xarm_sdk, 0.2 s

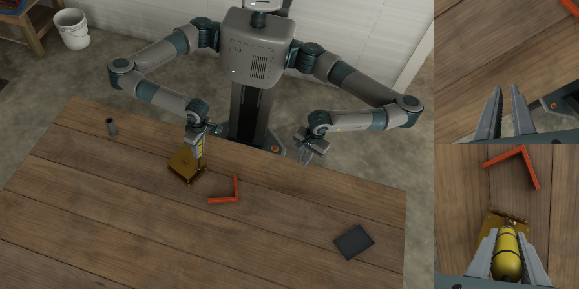R 543 -85 219, 0 1 -100, 98 -18 0, 31. L 446 331 218, 0 0 -100, -36 -93 0, 14. Base. Camera 1307 218 1468, -54 -16 -82, -32 95 2
right.set_servo_cartesian([542.9, -85.0, 219.1, 179.9, -0.6, 79.8])
right.set_gripper_position(206)
left.set_servo_cartesian([446.1, 330.5, 217.9, 179.9, -0.1, -21.4])
left.set_gripper_position(94)
base.move(0.0, 0.0, 0.0)

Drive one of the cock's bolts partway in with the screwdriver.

right.set_servo_cartesian([541.4, -86.2, 219.3, 180.1, 0.4, 79.8])
right.set_gripper_position(0)
left.set_servo_cartesian([446.3, 330.3, 217.8, 179.9, -0.1, -21.3])
